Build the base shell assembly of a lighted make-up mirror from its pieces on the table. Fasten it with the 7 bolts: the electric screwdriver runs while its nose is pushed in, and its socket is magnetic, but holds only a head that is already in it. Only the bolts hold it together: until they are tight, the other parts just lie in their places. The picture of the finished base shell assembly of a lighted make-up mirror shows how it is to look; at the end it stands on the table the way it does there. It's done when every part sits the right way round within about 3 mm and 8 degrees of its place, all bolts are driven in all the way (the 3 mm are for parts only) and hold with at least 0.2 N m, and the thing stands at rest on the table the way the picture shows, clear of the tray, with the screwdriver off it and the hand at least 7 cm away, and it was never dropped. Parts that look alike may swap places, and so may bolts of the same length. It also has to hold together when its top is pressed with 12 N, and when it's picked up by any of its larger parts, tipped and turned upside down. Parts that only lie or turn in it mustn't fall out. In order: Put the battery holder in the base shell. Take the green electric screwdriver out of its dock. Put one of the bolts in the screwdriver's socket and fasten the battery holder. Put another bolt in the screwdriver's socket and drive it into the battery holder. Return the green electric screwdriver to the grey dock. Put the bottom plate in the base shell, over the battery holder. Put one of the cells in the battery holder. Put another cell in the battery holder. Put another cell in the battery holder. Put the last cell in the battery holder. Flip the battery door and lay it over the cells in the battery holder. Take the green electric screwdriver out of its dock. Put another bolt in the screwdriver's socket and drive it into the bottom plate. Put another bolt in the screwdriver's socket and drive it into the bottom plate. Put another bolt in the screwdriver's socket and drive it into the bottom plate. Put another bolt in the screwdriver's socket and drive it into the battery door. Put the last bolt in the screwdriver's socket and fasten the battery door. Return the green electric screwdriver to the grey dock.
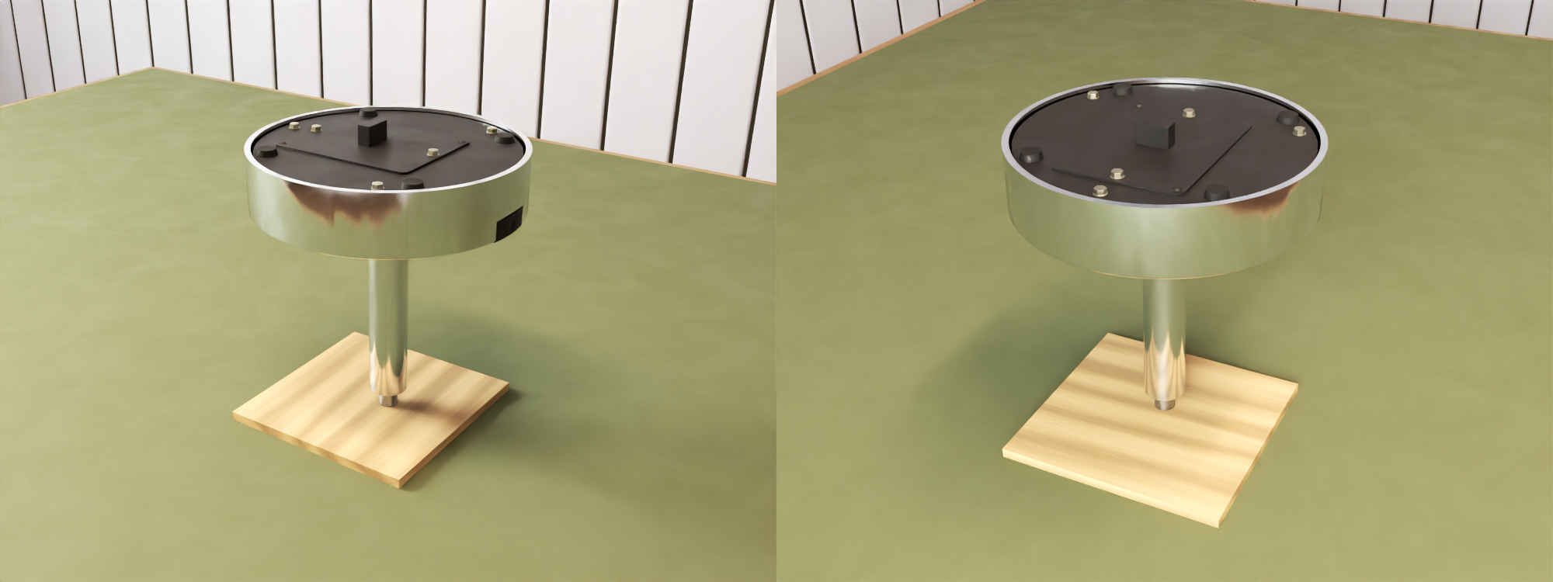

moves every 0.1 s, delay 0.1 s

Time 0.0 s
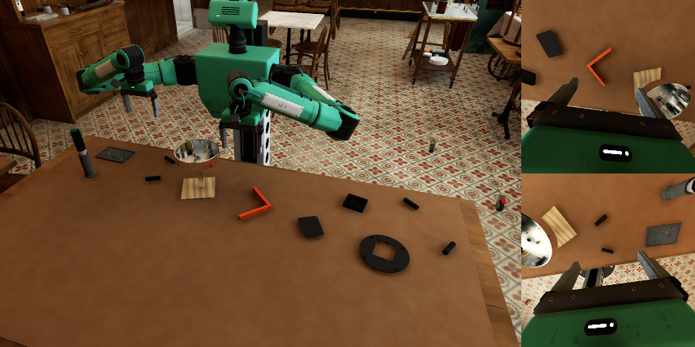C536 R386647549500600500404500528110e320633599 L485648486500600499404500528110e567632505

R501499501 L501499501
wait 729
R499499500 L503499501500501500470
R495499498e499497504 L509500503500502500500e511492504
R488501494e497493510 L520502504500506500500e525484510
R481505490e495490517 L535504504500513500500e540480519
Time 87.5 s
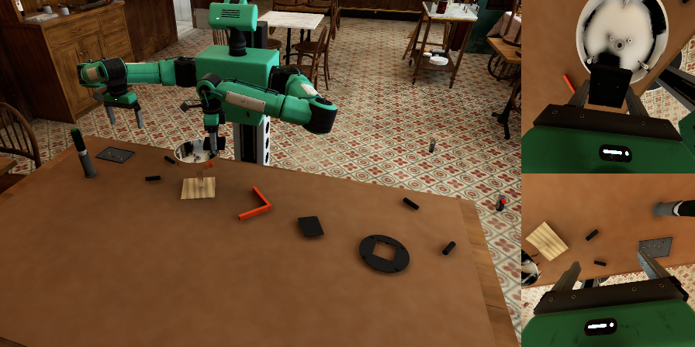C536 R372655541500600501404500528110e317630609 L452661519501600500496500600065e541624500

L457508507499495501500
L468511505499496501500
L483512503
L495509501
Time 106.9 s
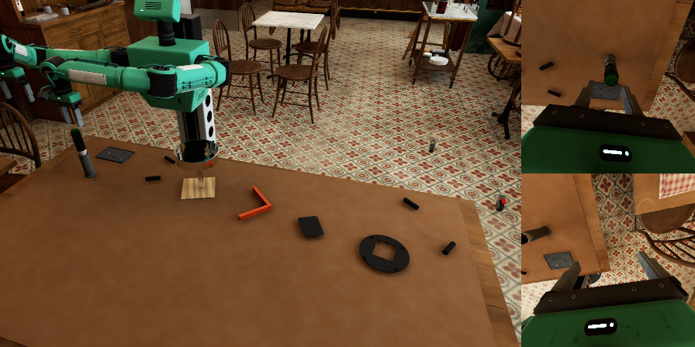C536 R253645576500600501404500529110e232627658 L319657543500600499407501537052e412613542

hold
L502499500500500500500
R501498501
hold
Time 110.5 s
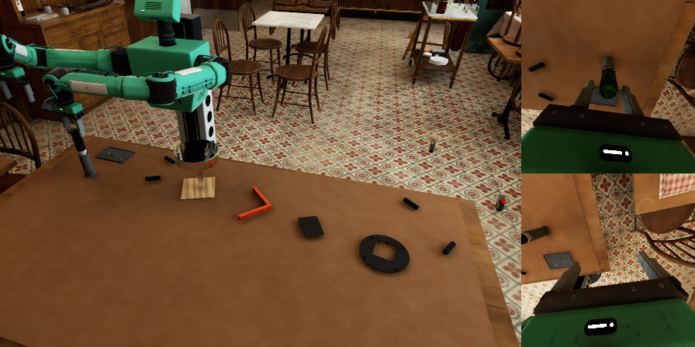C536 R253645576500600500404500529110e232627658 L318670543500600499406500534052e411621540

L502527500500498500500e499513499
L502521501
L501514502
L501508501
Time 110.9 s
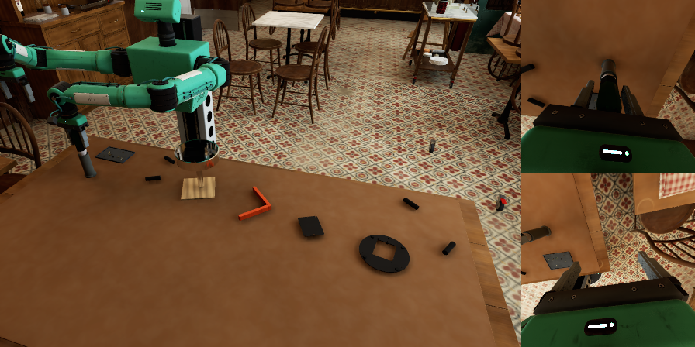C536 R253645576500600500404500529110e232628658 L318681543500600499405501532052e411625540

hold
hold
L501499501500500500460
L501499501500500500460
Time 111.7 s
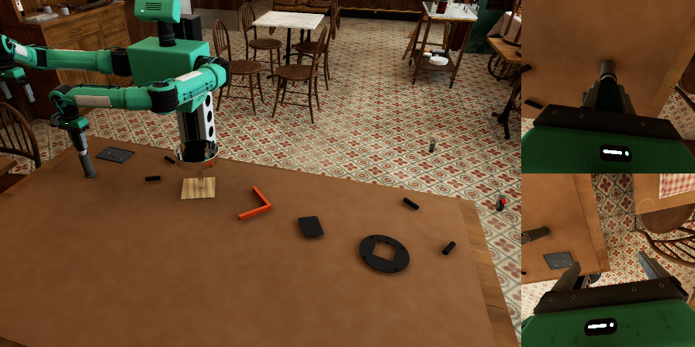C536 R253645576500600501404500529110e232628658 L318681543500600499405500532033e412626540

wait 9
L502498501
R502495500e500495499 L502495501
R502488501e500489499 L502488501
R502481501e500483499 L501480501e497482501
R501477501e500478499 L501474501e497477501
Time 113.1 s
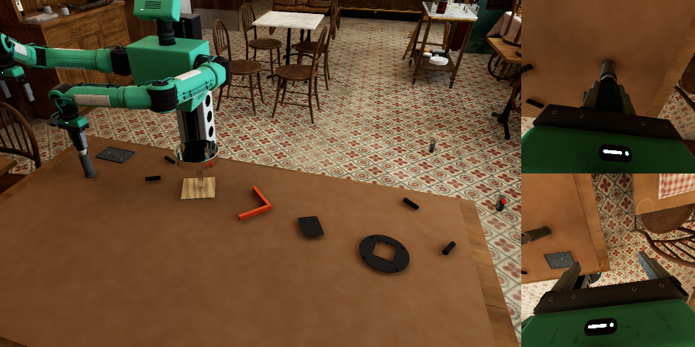C536 R253642576500600501404500529110e232624658 L318679543500600499405500532033e412622540

R501472501e500473499 L501470501e498473501
R501469501e500469499 L501467500e498471501
R502466501e500467499 L501465500e498468501
R502464501e500465499 L501463501e498466500
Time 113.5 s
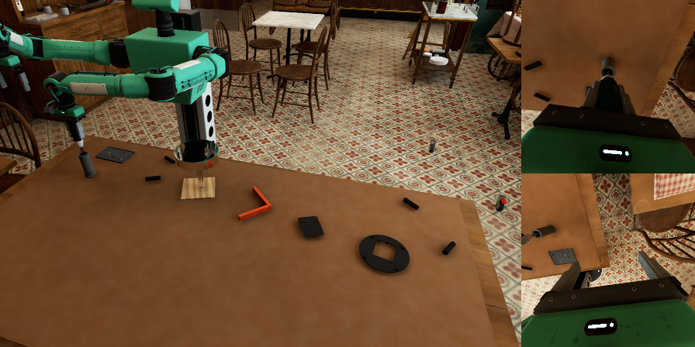C536 R253630576500600501404500529110e232611659 L318666543500600499405500532033e412609540

R502464501e499466499 L502464501e498466500
R501466501e499468498 L502466501e498468499
R501469501e498471498 L501469500e497471498
R502474501e498474498 L501473501e497475498
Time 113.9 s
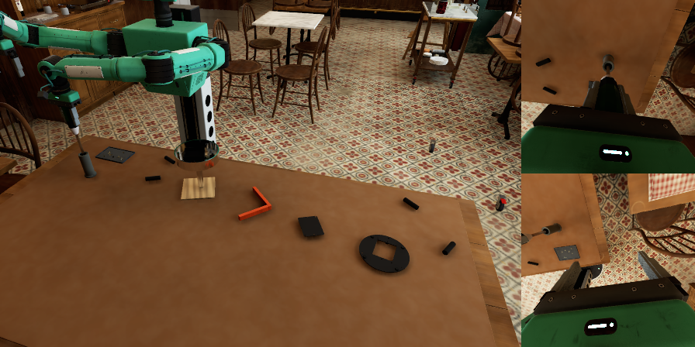C536 R253616576500600501404500529110e233597659 L318652543500600499405500532033e412595541

R502479501e497479498 L501478501e497480497
R502486501e497486498 L502485501e497487497
R501493501 L502491501
R501497500
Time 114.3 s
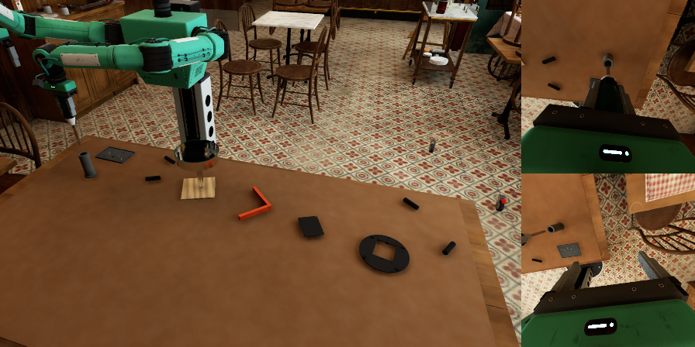C536 R253608576500600501404500529110e232590659 L318644543500600499405500532033e412588540

hold
hold
hold
hold
L501498501
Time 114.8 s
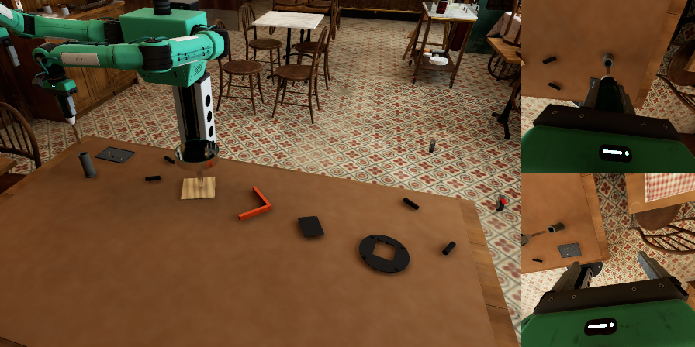C536 R253608576500600500404500529110e233591658 L318644543500600499405500532033e412589540

hold
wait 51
R503500501500500500460 L503497500
R508503502500499500460 L507494498
R514508502500497500460 L513490495501498501500
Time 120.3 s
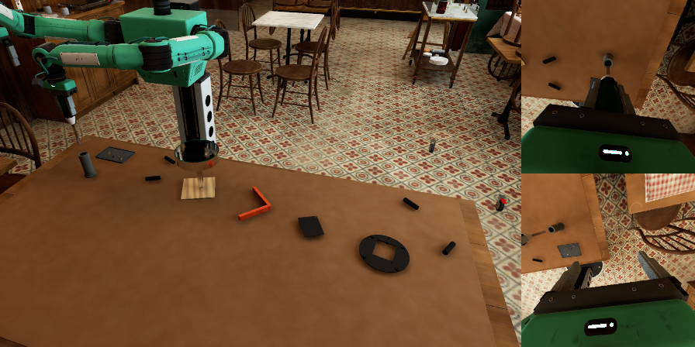C536 R253608576500600501404500529091e232591658 L318644543500600499405500532033e413588540

R522519502500493500460 L524485489504493503500
R529529502499489500462 L534483484506489504500
R534536501499486500500 L541483480508487505500
R535540502500484500500 L544484479509486505500e549502488
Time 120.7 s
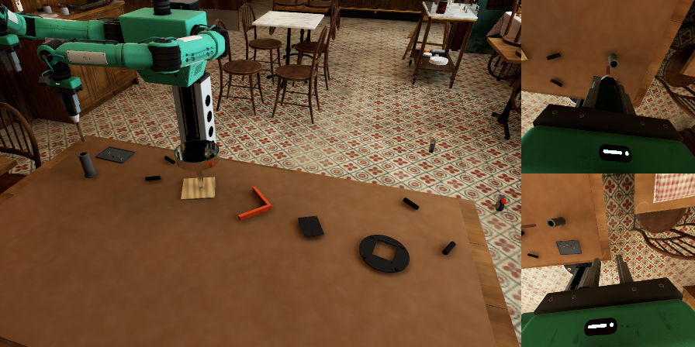C536 R265621576500600500401500514024e232594659 L332638536494600507402493518033e428589535

R533541502500484500500 L544485478509485504500
R531541503500484500500 L543486478509485504500
R531541503500484500500 L545488477510485504500
R532540502500484500500e501508489 L547488476510485503500e546507499
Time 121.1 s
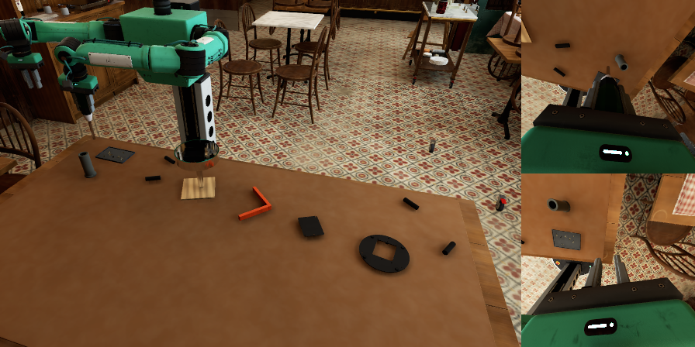C536 R276637577500600500400500493024e232599656 L348633527486598517401486498033e450591532

R532541502500484500500 L548488477511486502500
R530542502499484500500 L547488478511486502500
R530543503499484499500 L547488478511486502500e540505504
R531544504500484499500e503514480 L548490478511486502500
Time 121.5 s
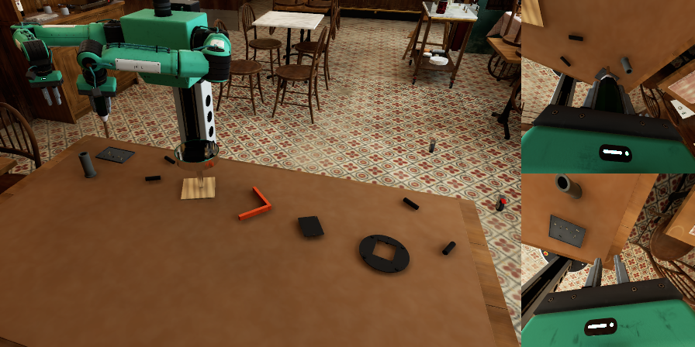C536 R291658578500600500406500466024e233602651 L370628516477593530405485471033e469594533

R530543503500484500500 L547492478511486501500e534505507
R529545503500484500500e506521476 L548494478512487500500
R527543502499484500500 L547491478512487500500
R526546504500484500500 L547496479513487500500e524506507
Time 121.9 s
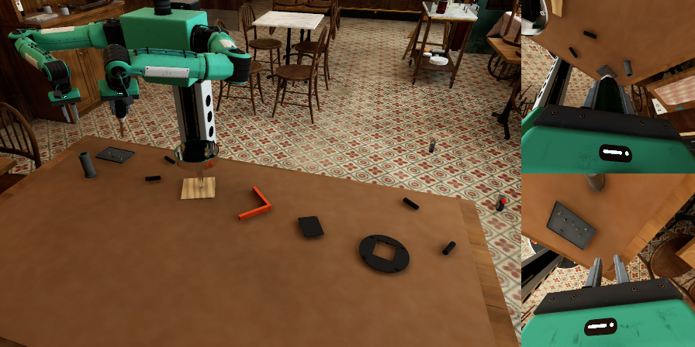C536 R303677579500600500416500445024e235610641 L390626506469586540413491451033e483597536

R526545502500484500500e510522475 L544495480512489500500
R526546502499484500500 L539497484510491500500e514503506
R524545502499485499500e511527478 L528500490506494499500
R520537501499488499500 L517496495503497500500
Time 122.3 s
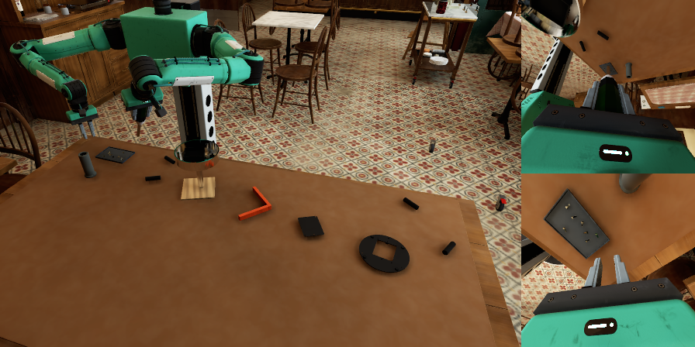C536 R314697579500600500432500427024e239621631 L406626499463580547421499439033e491598539

R514527502500492500500
R508517503 L502500501
R503506501
hold
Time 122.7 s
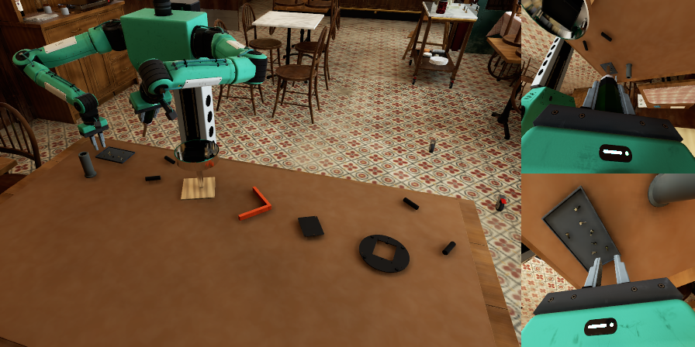C536 R318706579500600500437500422024e242625627 L408625498462579548422500438033e492597540

R500499501 L500498502
hold
hold
hold
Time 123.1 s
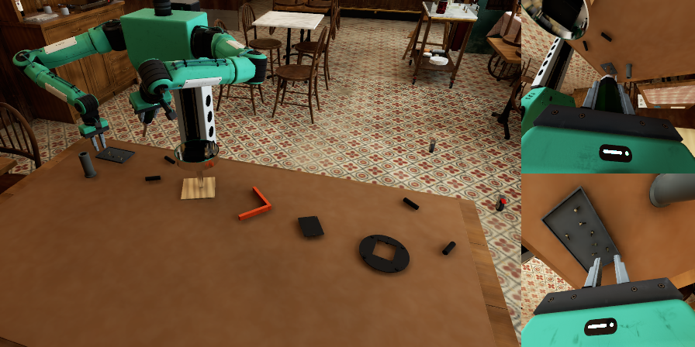C536 R318706579500600500437500422024e242625627 L408625498462579548421500438033e492597540

hold
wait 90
R500500501500499500485
R500504501500498500500
R501509501500497500500
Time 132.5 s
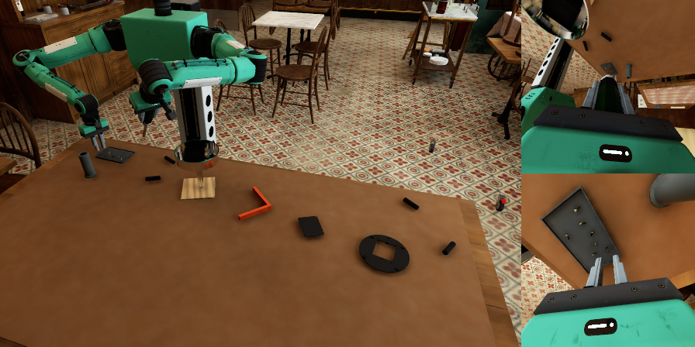C536 R318706579500600500438500422007e242625627 L408625498462579548421500438033e492597540

R500514501499496500500e503496492
R499517501499496500500e504488486
R499514501500497500500
R500511501
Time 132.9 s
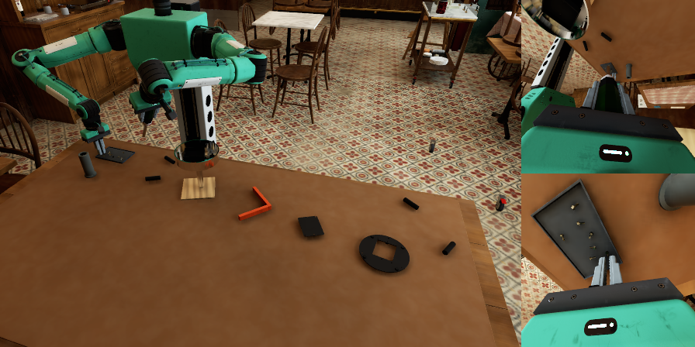C536 R317713579500600500442500418007e243623623 L408625498462579548421500438033e492597540

R500507502
R501503502
hold
hold
R500501501
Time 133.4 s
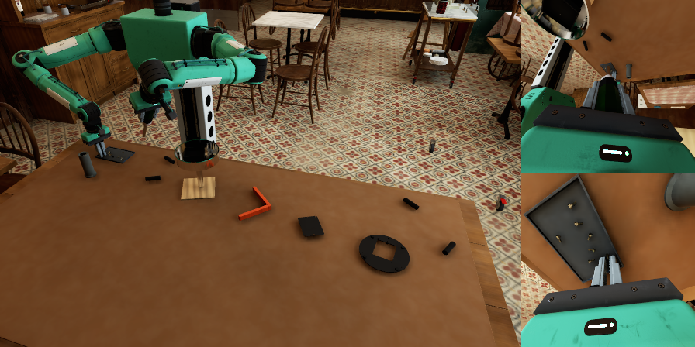C536 R317715579500600500442500418007e244624623 L408625498462579548421500438033e492597540

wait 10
R500500501
R500499501
hold
hold
R500499501499500500493
hold
R500499501500500500500
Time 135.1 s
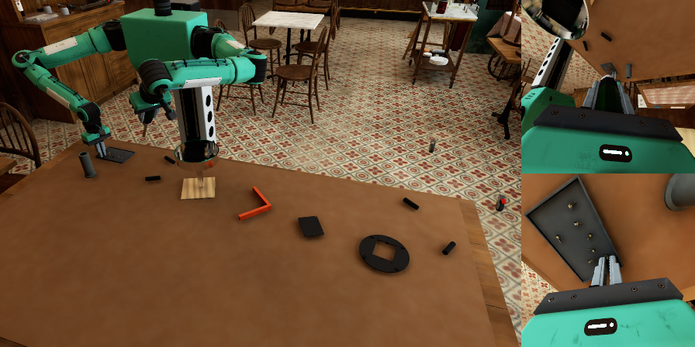C536 R317715579500600499442499418002e244624624 L408625498462579548421500438033e492597540

hold
hold
hold
hold
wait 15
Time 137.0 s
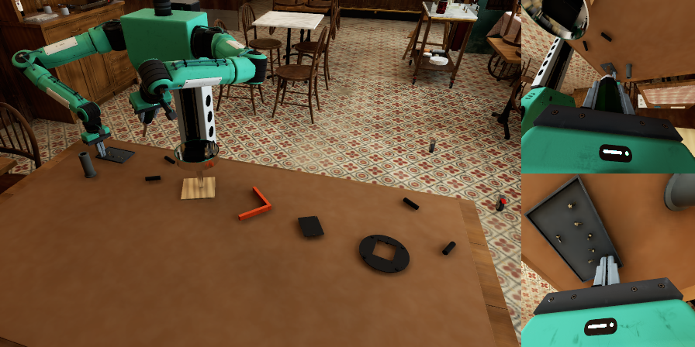C536 R317715579500600500442500418002e244624623 L408625498462579548421500438033e492597540

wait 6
R501498501 L500498502
R501492501 L497499505
R502484500 L494501509
R507473495498501499500e500486496 L490505515
R514466487496502497500 L487510519e500508499
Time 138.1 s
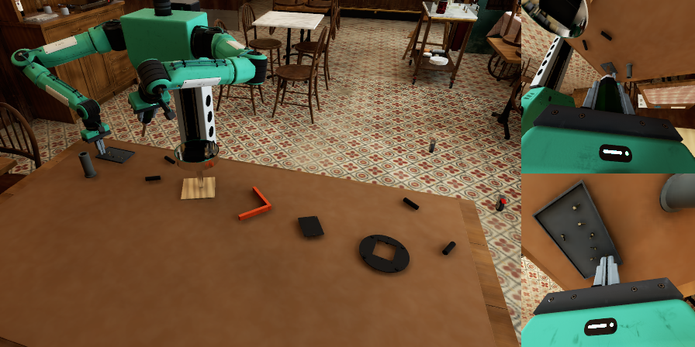C536 R319708578500600499442499419002e243621623 L406627501462579548421500438033e493598540

R524464479494503495500 L486515519
R532466473492505493500 L487517517
R535467471491505492500 L490511513
R536468470490505491500 L494504510
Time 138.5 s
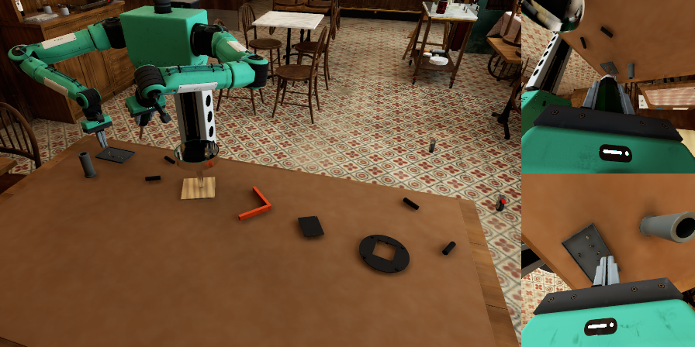C536 R331694567509599488437496423002e246616617 L400633508462579548421500438033e493602540

R538470469490505491500 L498500506
R539472467491505491500 L500499503
R540473466491505490500
R540474466491505490500
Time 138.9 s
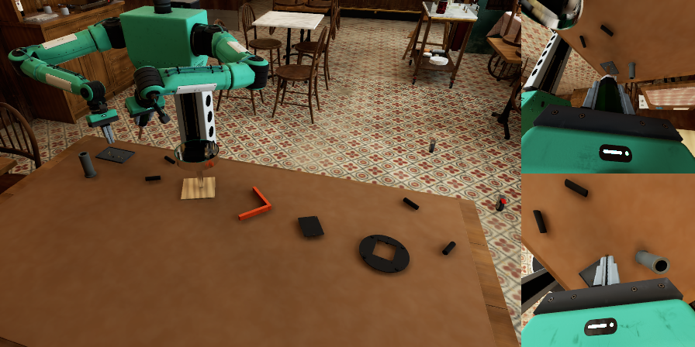C536 R350681551522594472430495429002e253617607 L399634509462579548421500438033e494602540

R539475467491505490500
R539475466491505490500
R538476465491505490500
R537478465491504490500
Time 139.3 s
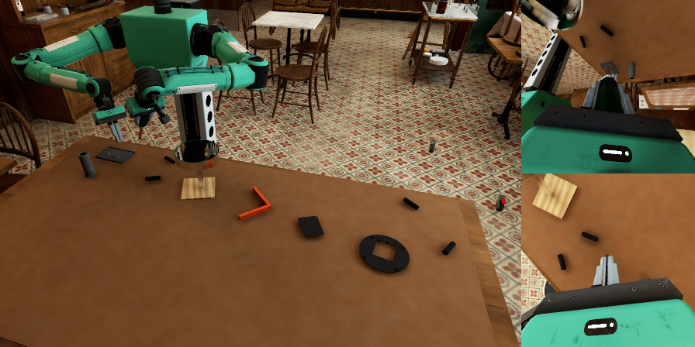C536 R364672538531586461425497434002e262619597 L399634509462579548421500438033e494602540

R535481468492504491500
R531484472493504492500
R523489480495502494500
R513493488497501497500
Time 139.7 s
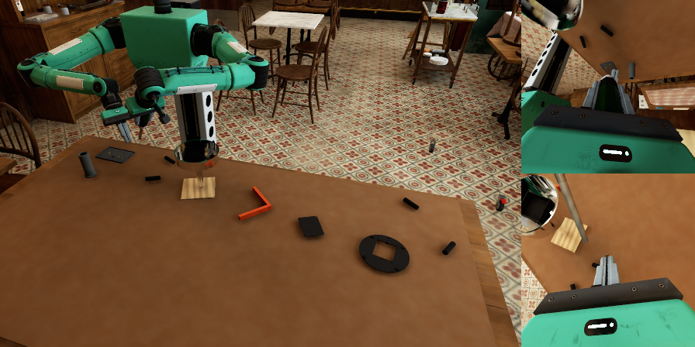C536 R378665525538579451422500438002e271621590 L400634509462579548421500438033e494602540

hold
R501498500
hold
hold
hold
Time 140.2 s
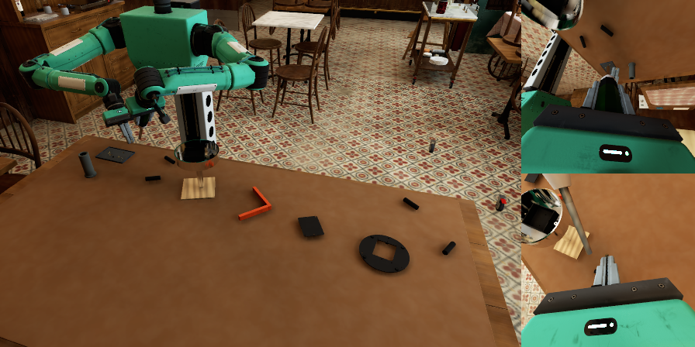C536 R379664524539578450421500438002e272621589 L400634509462579548421500438033e494602540

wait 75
R500499502 L499498501499501501500
R503499504 L499498502497506503500
R508498506 L499498502495511506500
R512498509 L499498502494513508500
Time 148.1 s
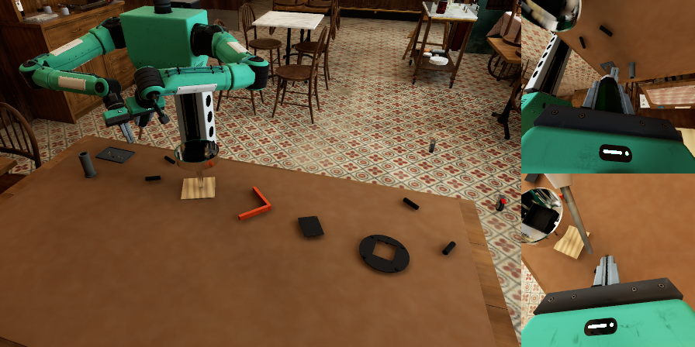C536 R381664525539578450421500438002e273622588 L399634509462579548417494445033e493603540

R513498509500500501500 L500498501494512508500
R510498507 L500498501496507505500
R507497504
R502497502 L499498502
